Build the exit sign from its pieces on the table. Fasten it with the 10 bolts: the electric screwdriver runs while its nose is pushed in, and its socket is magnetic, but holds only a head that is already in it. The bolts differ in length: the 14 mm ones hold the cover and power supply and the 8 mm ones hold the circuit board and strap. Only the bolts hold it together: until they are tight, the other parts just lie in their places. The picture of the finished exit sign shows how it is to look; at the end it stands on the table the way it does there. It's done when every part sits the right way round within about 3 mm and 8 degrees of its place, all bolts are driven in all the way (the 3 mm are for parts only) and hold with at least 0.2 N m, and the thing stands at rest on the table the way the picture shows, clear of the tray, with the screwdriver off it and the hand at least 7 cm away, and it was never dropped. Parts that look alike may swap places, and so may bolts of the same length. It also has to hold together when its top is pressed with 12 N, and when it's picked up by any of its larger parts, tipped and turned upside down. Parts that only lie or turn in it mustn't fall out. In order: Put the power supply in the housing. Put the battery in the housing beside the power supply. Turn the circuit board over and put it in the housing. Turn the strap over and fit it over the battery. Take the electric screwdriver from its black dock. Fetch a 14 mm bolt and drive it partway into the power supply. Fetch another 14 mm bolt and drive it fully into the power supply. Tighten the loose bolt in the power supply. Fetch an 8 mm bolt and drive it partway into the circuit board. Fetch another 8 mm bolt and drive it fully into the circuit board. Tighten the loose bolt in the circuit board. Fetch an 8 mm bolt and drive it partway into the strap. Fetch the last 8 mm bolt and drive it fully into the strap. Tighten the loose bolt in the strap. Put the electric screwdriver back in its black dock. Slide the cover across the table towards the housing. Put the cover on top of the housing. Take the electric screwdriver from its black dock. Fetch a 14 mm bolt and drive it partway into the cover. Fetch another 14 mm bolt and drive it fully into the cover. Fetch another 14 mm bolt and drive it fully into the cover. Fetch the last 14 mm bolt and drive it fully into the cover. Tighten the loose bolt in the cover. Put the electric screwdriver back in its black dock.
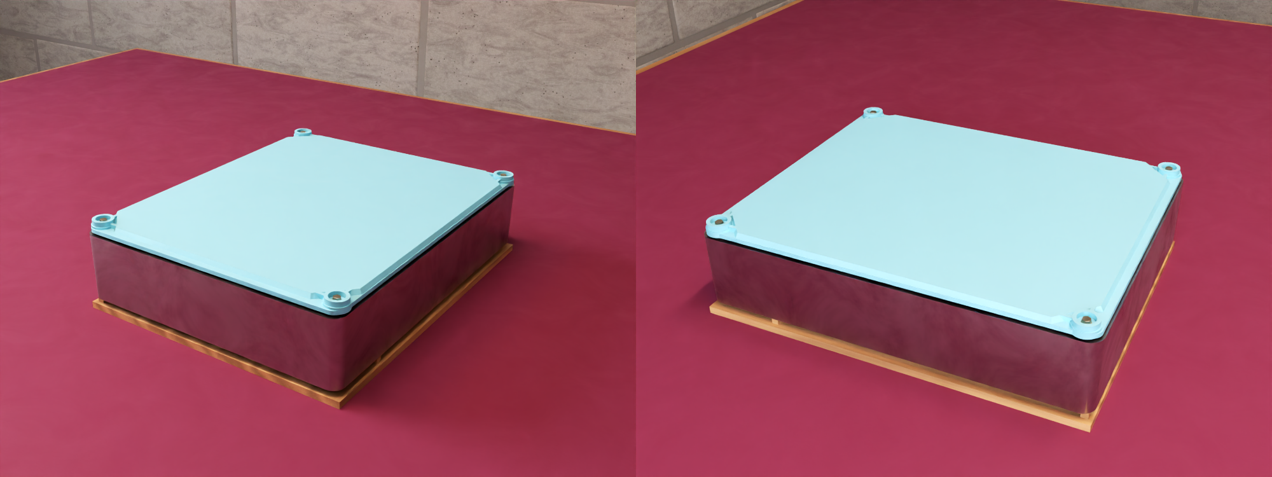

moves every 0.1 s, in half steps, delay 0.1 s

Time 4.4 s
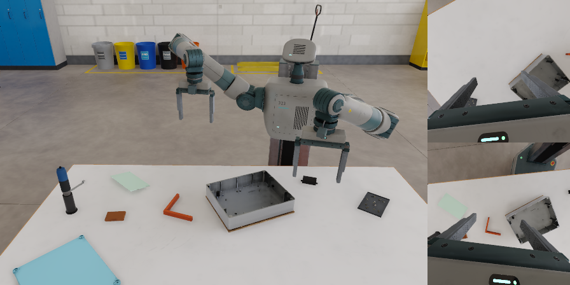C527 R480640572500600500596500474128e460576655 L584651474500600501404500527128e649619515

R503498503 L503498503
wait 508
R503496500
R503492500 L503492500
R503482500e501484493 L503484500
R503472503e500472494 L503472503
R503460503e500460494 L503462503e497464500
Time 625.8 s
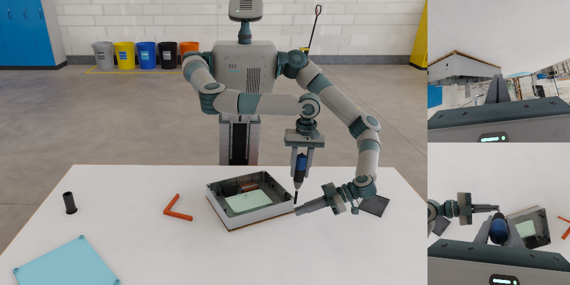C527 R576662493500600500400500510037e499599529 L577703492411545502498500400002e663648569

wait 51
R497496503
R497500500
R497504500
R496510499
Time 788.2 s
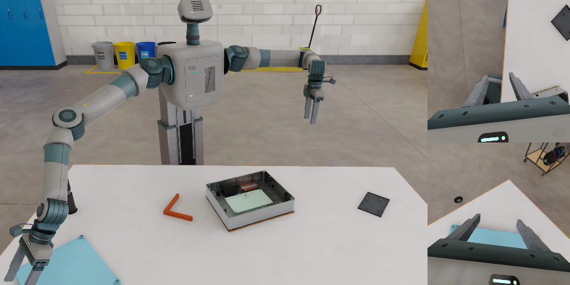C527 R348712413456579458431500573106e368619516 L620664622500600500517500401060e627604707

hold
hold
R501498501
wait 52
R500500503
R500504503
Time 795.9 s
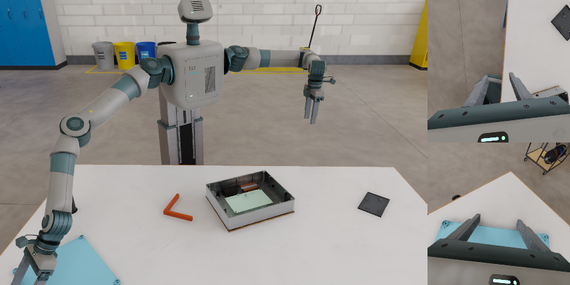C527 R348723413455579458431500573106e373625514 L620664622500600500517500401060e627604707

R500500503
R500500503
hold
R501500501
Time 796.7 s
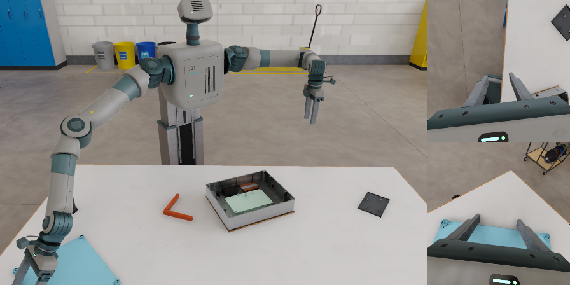C527 R348724413455579458431500573106e374626514 L620664622500600500517500401060e627604707

hold
R500498503
hold
hold
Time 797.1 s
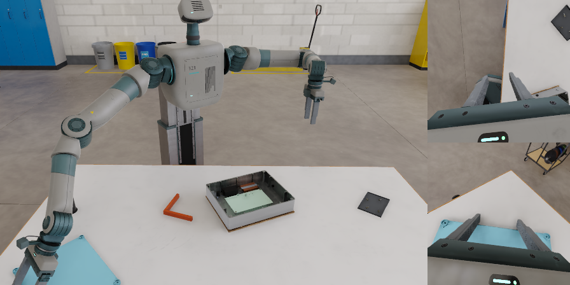C527 R348724413455579458431500573106e374626514 L620664622500600500517500401060e627604707

hold
R499498501
hold
hold
hold
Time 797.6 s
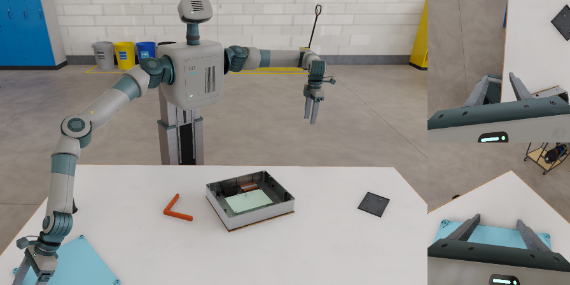C527 R348724413455579458431500573106e374626514 L620664622500600500517500401060e627604707

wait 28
R500498503
R510496513
R523496522
R536496535
R543496542
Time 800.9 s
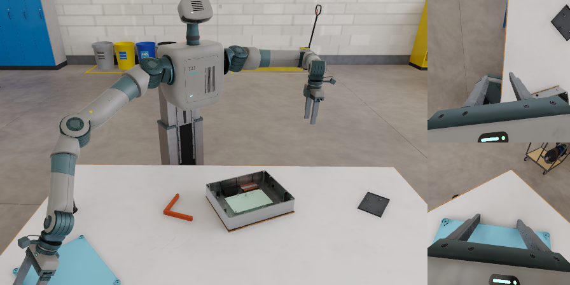C527 R349724414455579458431500573106e373625514 L620664622500600500517500401060e627604707

R548498548
R551500551
R553502549
R554504551
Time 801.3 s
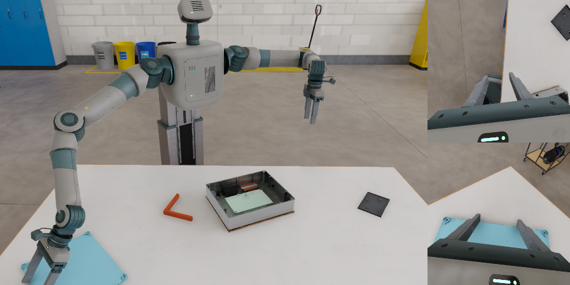C527 R355722421454578457431500573106e367621517 L620664622500600500517500401060e627604707

R554504551
R556504552
R556506549
R554506548
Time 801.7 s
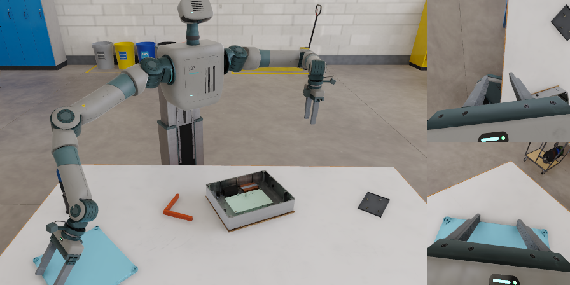C527 R363722428454578457431499572106e364619519 L620664622500600500517500401060e627604707

R553506546
R551504545
R553506546
R554508548
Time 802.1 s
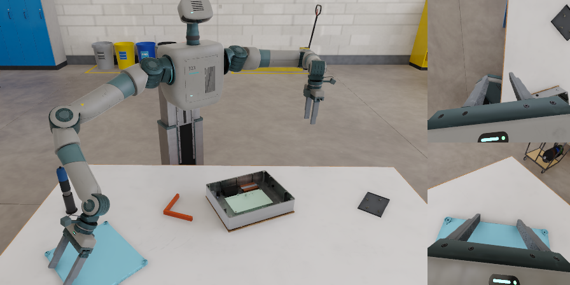C527 R371722435454578457431499572106e363619520 L620664622500600500517500401060e627604707

R553508549
R554508551e506500494
R554508551
R550508546
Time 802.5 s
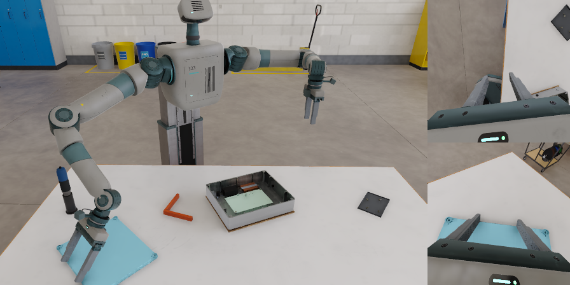C527 R378722442454577456431499572106e362619520 L620664622500600500517500401060e627605707

R544508541
R536506532
R527508524
R519506518
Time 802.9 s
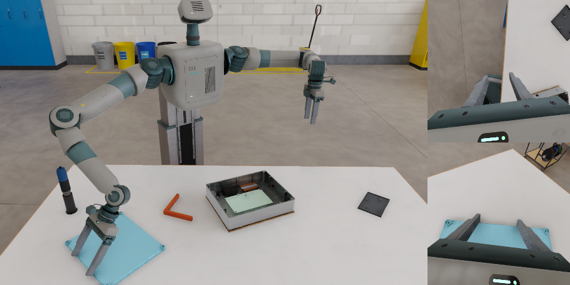C527 R385722448453577456430498572106e363619519 L620664622500600500517500401060e627605707

R513506513
hold
hold
hold
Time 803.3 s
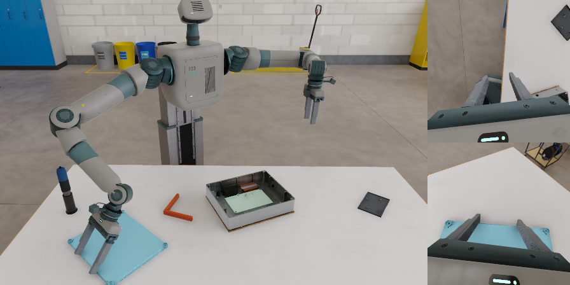C527 R386722449454578457430498572106e363619519 L620664622500600500517500401060e627605707

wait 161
R506494506501504493500
R501472504500506492472
R493454521501516482500
R483444551503528469500
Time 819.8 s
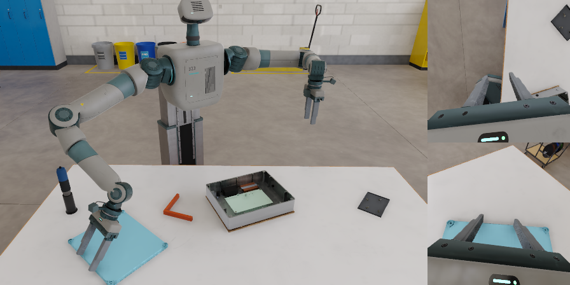C527 R387720450455579458431500573078e362618520 L620664622500600500517500401060e627605707

R478448582505538458500
R481456602507544453500
R482462609508546455500
R484464613510548456500
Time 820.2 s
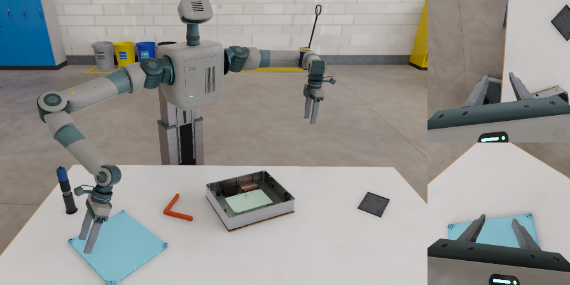C527 R383712463467589468450512586078e351608527 L620664622500600500517500401060e627605707

R482462618514550457500
R482462620515550459500
R482460620518550462500
R484460619520550463500
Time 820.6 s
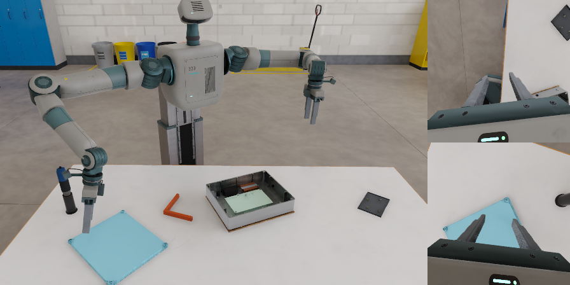C527 R381706482482597482479514597078e341595540 L620664622500600500517500401060e627605707

R485462606520546469500e461442574
R487470591518540473500
R492478568514530480500
R492488548511520486500
